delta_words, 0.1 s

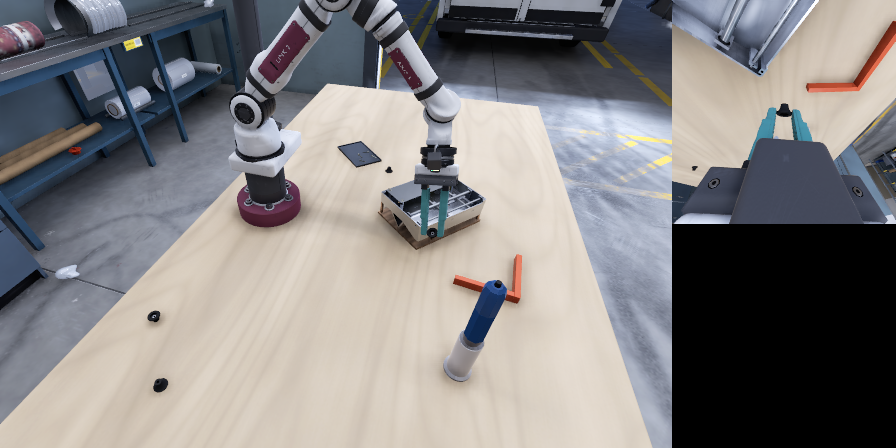R 204 482 525, 0 90 -43, 90 -19 -39, 23. Camera 591, 0 66 75, 100 0 0

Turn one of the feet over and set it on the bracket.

R right 43 up 7 away 37 tipnear 5 ccw 7 tipleft 3 close 6
